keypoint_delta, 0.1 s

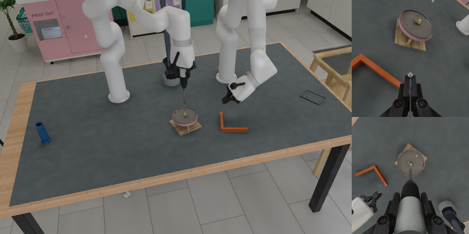R -8 768 1179, 0 100 -1, -89 1 45, 34. L 203 976 1234, -79 60 -12, -43 -39 82, 2. Camera 1082, -4 66 75, 100 6 0

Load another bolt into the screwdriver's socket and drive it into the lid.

R500499500470500515530500485 L464504490494491493487484498
